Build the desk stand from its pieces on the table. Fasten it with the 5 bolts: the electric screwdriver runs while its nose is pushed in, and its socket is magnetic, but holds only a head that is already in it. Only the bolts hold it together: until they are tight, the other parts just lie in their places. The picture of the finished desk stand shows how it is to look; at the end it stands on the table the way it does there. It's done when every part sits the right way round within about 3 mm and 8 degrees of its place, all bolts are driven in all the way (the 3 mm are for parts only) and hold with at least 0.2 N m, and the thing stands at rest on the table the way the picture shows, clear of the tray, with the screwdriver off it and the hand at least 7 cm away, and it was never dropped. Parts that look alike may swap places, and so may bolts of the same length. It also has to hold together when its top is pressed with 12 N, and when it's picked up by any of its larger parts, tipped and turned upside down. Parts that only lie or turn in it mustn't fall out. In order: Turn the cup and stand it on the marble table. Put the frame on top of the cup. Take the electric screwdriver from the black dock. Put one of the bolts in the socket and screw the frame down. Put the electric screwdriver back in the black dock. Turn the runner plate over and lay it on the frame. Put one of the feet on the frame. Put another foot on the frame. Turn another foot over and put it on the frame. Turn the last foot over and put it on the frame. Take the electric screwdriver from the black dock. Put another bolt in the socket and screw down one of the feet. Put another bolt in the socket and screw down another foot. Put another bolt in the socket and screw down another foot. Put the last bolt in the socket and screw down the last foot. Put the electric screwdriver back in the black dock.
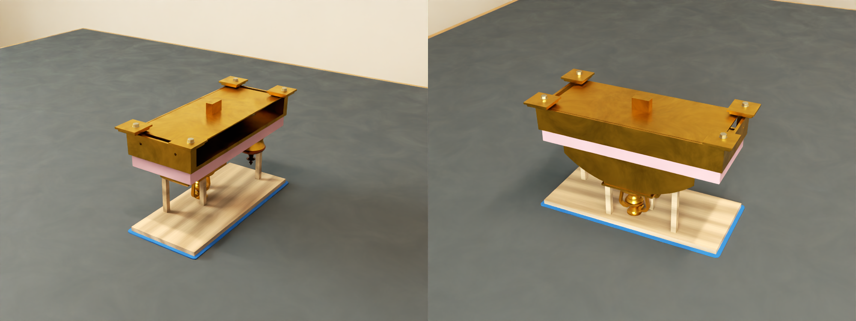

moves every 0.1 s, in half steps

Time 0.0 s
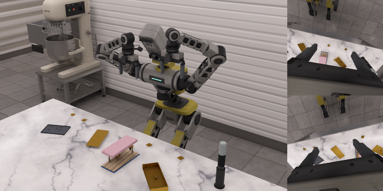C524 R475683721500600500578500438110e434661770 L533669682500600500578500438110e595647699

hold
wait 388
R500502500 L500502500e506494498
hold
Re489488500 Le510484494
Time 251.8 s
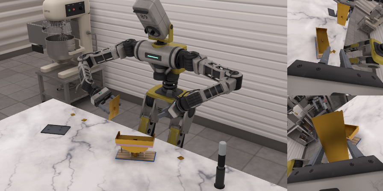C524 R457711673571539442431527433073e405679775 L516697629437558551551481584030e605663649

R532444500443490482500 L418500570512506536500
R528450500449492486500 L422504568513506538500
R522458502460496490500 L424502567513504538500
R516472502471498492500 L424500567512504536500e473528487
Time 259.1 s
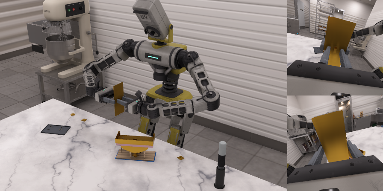C524 R464698674578500437437500422073e411696780 L464698674422499563563499578030e578686642

L495500504
L497500503
hold
hold
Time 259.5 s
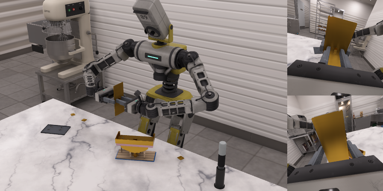C524 R464698674578500437437500422073e411696780 L463698675422499563563499578030e577687642

L502500499500500500470
hold
L500500500
hold
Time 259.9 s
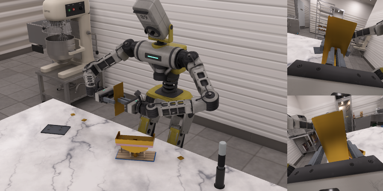C524 R464698674577500437437500423073e411696780 L463698675422499563563499578007e577687642

hold
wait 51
R500500500500498500519
hold
R500500500500500500500
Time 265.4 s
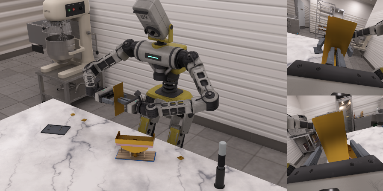C524 R464698674578500437437500422092e411696780 L463698675422499563563499578007e577687642

hold
R497500503
R492500507
R486500512 L502498499
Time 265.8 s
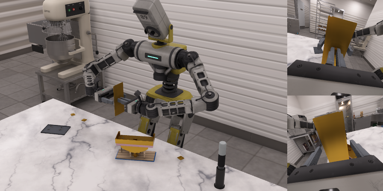C524 R463698675578500437437500422092e411696781 L463698675422499563563499578007e577686642

R478500515 L505498496
R477500518 L510500492
R482500514 L512500491
R488498509 L511500489499500496500
